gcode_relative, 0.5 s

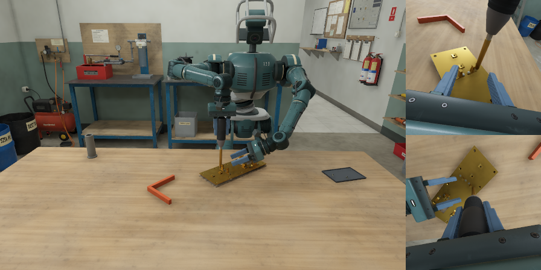R 539 -200 950, 1 0 -100, 5 -100 0, 37. L 553 -143 829, -4 -90 -44, -100 4 0, 56. Base. Camera 1585 -283 1347, -93 1 -37, 0 100 0

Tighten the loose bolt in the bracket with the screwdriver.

T1 G91 G1 X-0.2 Y-0.8 Z-10.1 A0.0 B0.0 C0.0 S27.2
